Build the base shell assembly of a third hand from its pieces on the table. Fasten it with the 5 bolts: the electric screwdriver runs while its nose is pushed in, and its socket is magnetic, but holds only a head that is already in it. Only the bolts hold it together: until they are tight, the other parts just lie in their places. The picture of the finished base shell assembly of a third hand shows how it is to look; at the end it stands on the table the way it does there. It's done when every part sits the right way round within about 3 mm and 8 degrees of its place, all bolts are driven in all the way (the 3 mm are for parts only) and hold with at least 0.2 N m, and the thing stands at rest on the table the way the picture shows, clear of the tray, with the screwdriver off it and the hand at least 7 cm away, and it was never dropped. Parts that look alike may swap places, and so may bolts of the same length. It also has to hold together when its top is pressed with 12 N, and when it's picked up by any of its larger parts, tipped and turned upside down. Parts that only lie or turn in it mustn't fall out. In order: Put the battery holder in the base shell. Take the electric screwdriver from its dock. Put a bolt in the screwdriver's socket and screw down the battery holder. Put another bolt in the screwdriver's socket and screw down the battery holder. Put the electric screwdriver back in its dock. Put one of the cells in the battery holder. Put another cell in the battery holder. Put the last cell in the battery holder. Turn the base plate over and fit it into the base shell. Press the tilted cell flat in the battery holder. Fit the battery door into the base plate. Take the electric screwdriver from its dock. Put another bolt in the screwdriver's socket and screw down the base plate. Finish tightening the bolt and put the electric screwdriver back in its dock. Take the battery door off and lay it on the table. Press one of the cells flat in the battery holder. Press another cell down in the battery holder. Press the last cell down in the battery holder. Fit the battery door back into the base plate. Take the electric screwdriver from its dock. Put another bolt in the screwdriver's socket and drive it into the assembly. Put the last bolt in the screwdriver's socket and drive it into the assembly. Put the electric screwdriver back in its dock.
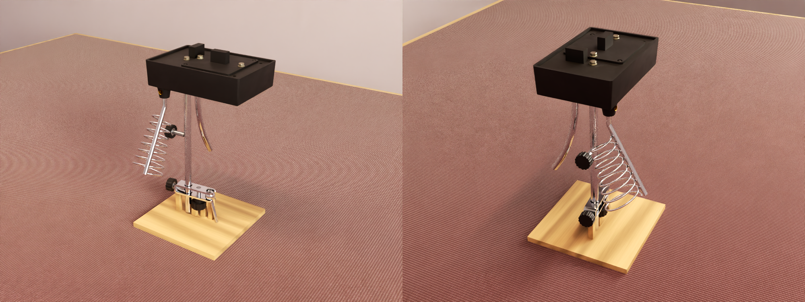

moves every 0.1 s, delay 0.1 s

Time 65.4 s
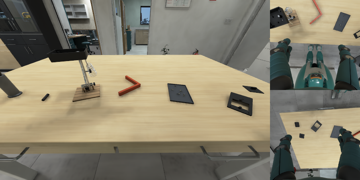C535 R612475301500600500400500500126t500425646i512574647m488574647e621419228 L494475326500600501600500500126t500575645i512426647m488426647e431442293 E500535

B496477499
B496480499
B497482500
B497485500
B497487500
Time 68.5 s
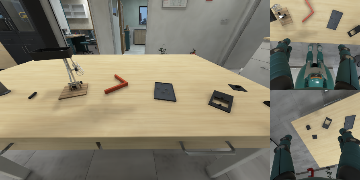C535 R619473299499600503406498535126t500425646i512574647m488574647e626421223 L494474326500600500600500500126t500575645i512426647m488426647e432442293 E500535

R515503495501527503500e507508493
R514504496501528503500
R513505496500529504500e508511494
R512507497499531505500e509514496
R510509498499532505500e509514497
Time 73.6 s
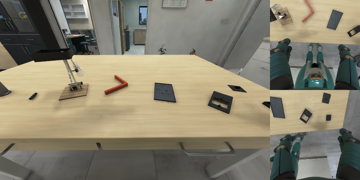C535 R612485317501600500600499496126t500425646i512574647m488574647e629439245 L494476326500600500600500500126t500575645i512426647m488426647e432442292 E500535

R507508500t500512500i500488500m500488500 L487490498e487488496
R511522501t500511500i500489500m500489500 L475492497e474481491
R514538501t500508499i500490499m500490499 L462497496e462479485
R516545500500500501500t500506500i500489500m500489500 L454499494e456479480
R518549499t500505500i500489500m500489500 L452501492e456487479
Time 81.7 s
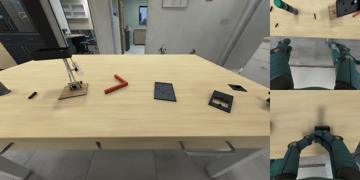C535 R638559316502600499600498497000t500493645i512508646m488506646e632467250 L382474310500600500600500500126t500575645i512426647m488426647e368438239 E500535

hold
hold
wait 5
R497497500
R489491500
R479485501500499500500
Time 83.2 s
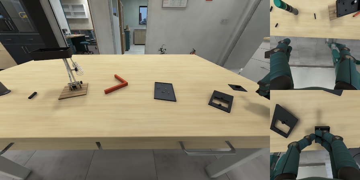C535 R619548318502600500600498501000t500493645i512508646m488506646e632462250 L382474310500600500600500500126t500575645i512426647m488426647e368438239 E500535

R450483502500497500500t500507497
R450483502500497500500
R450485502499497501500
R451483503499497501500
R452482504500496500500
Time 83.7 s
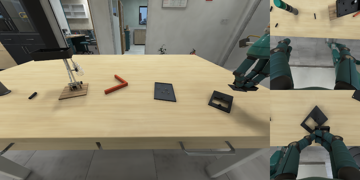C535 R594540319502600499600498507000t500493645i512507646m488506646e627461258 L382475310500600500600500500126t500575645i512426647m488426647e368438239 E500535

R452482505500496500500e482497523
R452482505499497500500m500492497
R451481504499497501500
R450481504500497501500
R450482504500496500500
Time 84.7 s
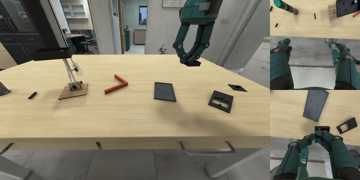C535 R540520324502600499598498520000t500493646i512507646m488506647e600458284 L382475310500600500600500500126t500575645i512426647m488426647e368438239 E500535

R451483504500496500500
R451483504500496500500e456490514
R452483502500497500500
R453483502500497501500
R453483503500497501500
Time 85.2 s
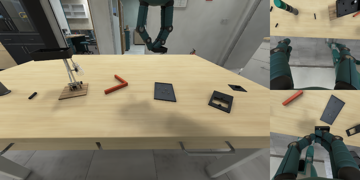C535 R511510326502600499596499527000t500493646i512507646m488506647e576454292 L382475310500600500600500500126t500575645i512426647m488426647e368438239 E500535

R457483503500497500500
R466487502500497500500m500493496
R477492502
R490496501
R498499500
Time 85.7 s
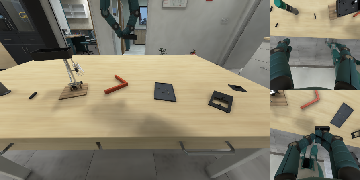C535 R490502327501600498595499532000t500493646i512508646m488506646e556451294 L382475310500600500600500500126t500575645i512426647m488426647e368438239 E500535

Rm500493497
hold
hold
hold
B500502500
B501505500
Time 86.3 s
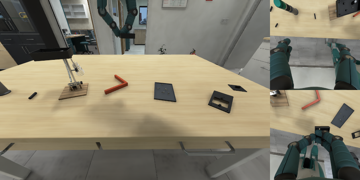C535 R490502327501600498595499532000t500493646i512508646m488506646e555451294 L382475310500600500600500500126t500575645i512426647m488426647e368438239 E500535

B502509500
B503513500
B503517500
B504521500
B505525500
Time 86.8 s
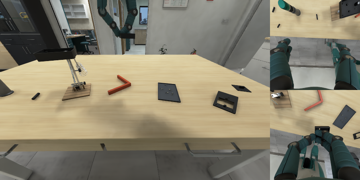C535 R490502327501600498595500532000t500493646i512508646m488506646e555451294 L382475310500600500600500500126t500575645i512426647m488426647e368438239 E500535

B505528500
B505530500
B506532500
B507534500
B507536500
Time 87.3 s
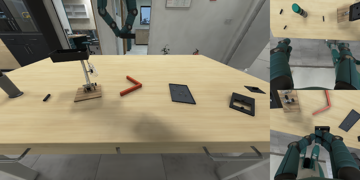C535 R490502327501600498595500531000t500493646i512508646m488506646e555451294 L382475310500600500600500500126t500575645i512426647m488426647e368438239 E500535

B507537500
B507538500
B507537500
B507537500
B507536499
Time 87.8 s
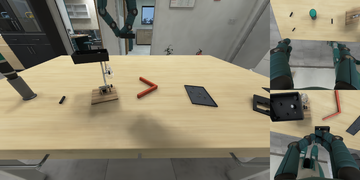C535 R490502327501600498595499531000t500493646i512508646m488506646e556451294 L382475310500600500600500500126t500575645i512426647m488426647e368438239 E500535

B507535499
B507534500
B506532500
B505529500
B505526500
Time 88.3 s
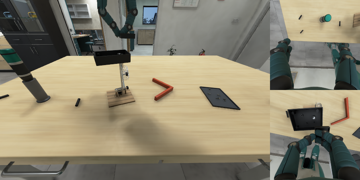C535 R490502327501600498595499532000t500493646i512508646m488506646e556451294 L382475310500600500600500500126t500575645i512426647m488426647e368438239 E500535

B504522500
B504519500
B503516500
B502512500
B501507500
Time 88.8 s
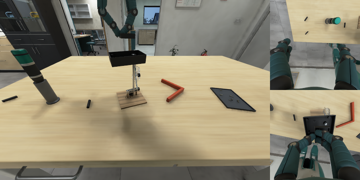C535 R490502327501600498595499531000t500493646i512508646m488506646e556451294 L382475310500600500600500500126t500575645i512426647m488426647e368438239 E500535

hold
hold
hold
hold
hold
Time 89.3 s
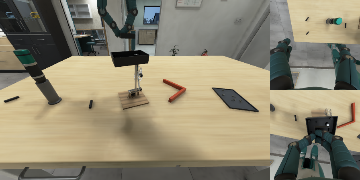C535 R490502327501600498595500532000t500493646i512508646m488506646e555451294 L382475310500600500600500500126t500575645i512426647m488426647e368438239 E500535

Ri500493497
hold
hold
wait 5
R500502500
R498512501
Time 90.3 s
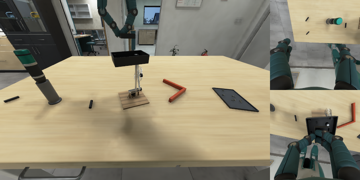C535 R490502327501600498595500531000t500493646i512507646m488506646e555451294 L382475310500600500600500500126t500575645i512426647m488426647e368438239 E500535

R497521502500499500500
R498525501
R498522501
R499513500
hold
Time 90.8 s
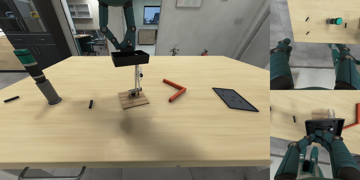C535 R489512328501600498595500532000t500493646i512507646m488506646e555456295 L382475310500600500600500500126t500575645i512426647m488426647e368438239 E500535

hold
R500500500
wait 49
Rm500494498
hold
Rm500493497
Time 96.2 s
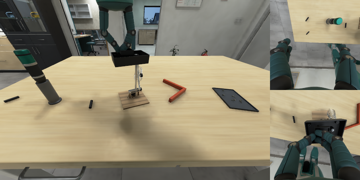C535 R489513328501600498595500532000t500493646i512507646m488506646e555457295 L382475310500600500600500500126t500575645i512426647m488426647e368438239 E500535

hold
hold
hold
hold
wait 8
R499502499501498498500
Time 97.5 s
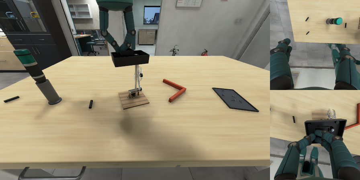C535 R489513328501600498595500532000t500493646i512507646m488506646e555457295 L382475310500600500600500500126t500575645i512426647m488426647e368438239 E500535

R499506498503496496500
R499508498503496496500
R499508499502497498500
R500505500501499499500
hold
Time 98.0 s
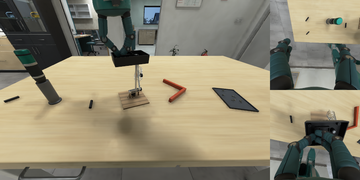C535 R488516327506600502593494537000t500493646i512507646m488506646e553458295 L382475310500600500600500500126t500575645i512426647m488426647e368438239 E500535

R500500500
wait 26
R500501500499500501500
hold
R500502501499501500500
hold
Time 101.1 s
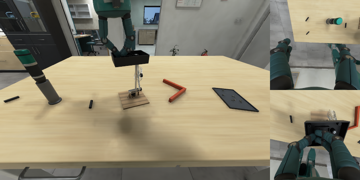C535 R489516327505600502593494537000t500493646i512507646m488506646e553458295 L382475310500600500600500500126t500575645i512426647m488426647e368438239 E500535

R500502500500500500500t500506497
hold
hold
Rt500507497
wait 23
Rt500506498i500494498
Rt500503499i500497499m500497499
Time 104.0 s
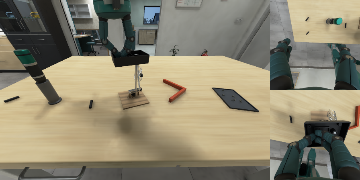C535 R488517327506600501593494537000t500493645i512507646m488506646e553459295 L382475310500600500600500500126t500575645i512426647m488426647e368438239 E500535

Rt500499500i500501500m500501500
Rt500498500i500502500m500502500
Rt500497500i500503500m500503500
Ri500503500m500503500
Rt500497500i500502500
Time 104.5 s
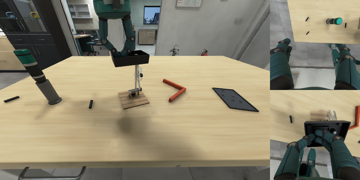C535 R488517327506600501593494537001t500491646i512509646m488508646e553458295 L382475310500600500600500500126t500575645i512426647m488426647e368438239 E500535

hold
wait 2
R500499500
hold
R500498500
R499493500t500499500
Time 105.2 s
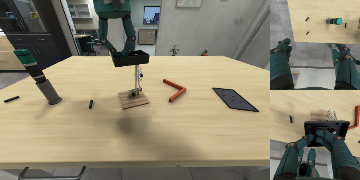C535 R489517327506600501593494537005t500488646i512511646m488510647e553458295 L382475310500600500600500500126t500575645i512426647m488426647e368438239 E500535

R499485500
R501480496
R504479491
R506483487
R506488486e511490499
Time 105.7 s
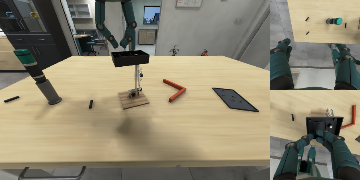C535 R489508325505600501593494537006t500487646i512511646m488510647e554454294 L382475310500600500600500500126t500575645i512426647m488426647e368438239 E500535

R504493490
hold
hold
hold
hold
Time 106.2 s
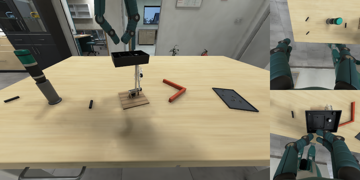C535 R491506321506600501593494536006t500487646i512511646m488510647e557452294 L382475310500600500600500500126t500575645i512426647m488426647e368438239 E500535

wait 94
L502500500500500499500
L504501501501501498500
L507502502502501496500
L511502502503501494500
L515501502504501492500
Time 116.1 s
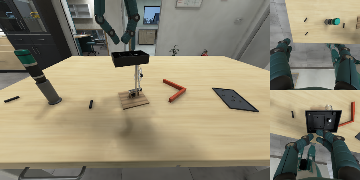C535 R491506321506600501593494537006t500487646i512511646m488510647e557452294 L383475310502600501600498499126t500575645i512426647m488426647e368438239 E500535

L518501502505501490500
L521500503506501488500
L524499503506501486500
L528497503507501484500
L530494503507500482500
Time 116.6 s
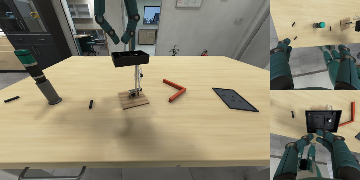C535 R491506321506600501593494537006t500487646i512511646m488510647e557452294 L395475312523597511597477496126t500575645i512426647m488426647e367438235 E500535

L531490502507498480500
L532486503508497478500
L533482503508496477500
L532477503507494476500
L530473504507491474500
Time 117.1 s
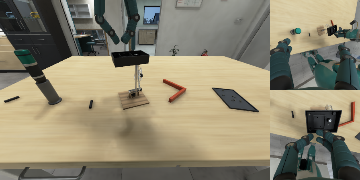C535 R491506321505600501593494537006t500487646i512511646m488510647e557452294 L413469314556579525582444493126t500575645i512426647m488426647e365438227 E500535

L526469505506489473500
L520466506505487472500
L513465507504485472500
L506466509502482472500
L498467511500480472500
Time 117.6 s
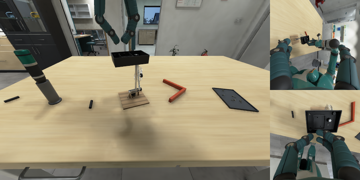C535 R491506321505600501593494537006t500487646i512511646m488510647e557452294 L426451317579540547545411500126t500575645i512426647m488426647e364437217 E500535

L489471512498478472500
L481477513495475472500e504494478
L473486513492473473500
L467495512490472475500e505493481
L463502510487472474500
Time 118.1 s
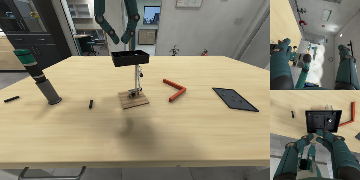C535 R491505321506600501593494537006t500487646i512511646m488510647e557452294 L420437324565508575497401514126t500575645i512426647m488426647e366435206 E500535

L461512510484473473500
L461517511483475471500
L464521512482477469500e501498503
L468525512481479467500e498502508
L473530510480481466500
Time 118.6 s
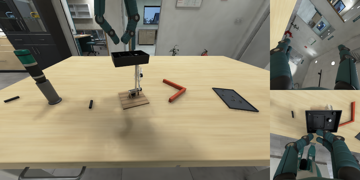C535 R491506321506600501593494537006t500487646i512511646m488510647e557452294 L399441330525510596439424523126t500575645i512426647m488426647e368432202 E500535

L478532506480481466500
L485536502479482467500
L492538499478483468500
L498540496476484469500
L505541493474485469500
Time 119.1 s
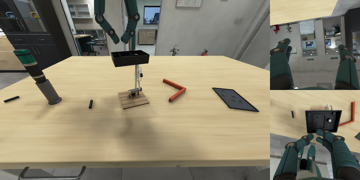C535 R491505321506600501593494537006t500487646i512511646m488510647e557452294 L386462333505543590401491509126t500575645i512426647m488426647e366433208 E500535

L512541491473486471500
L518537493473488476500
L520530495474491484500
L521522497476494490500
L520516497478496495500e502507535
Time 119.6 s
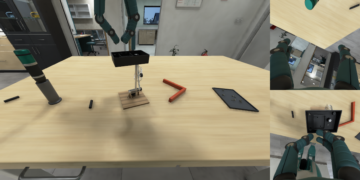C535 R491505321506600501593494537006t500487646i512511646m488510647e557452294 L392482329513575565408534480126t500575645i512426647m488426647e364438221 E500535

Re500499500 L519511497480496498500
L519505496482497501500e508498531
Re501505503 L517509493482498502500
L514494495486498503500e510492523
Rm500501500e501510505 L513507492484498504500
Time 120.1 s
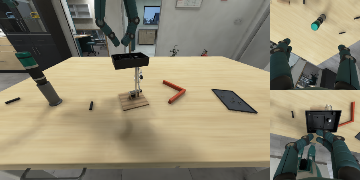C535 R491507321506600501593494536006t500487646i512511646m488510647e557451293 L403491326515593534413528460126t500575645i512426647m488426647e367442238 E500535

L511488495489498504500e511488518
L510502492487498505500
L508490495492498505500
L507498494491498504500
L505496496493499504500e508494511
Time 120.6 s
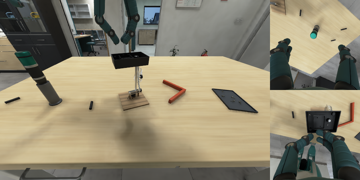C535 R491506321505600502593494537007t500487646i512511646m488511647e557452293 L409488322505599509413509451126t500575645i512426647m488426647e373439250 E500535

L504495497495499503500
L503496497496499502500
L502497498498500502500
hold
L500500500
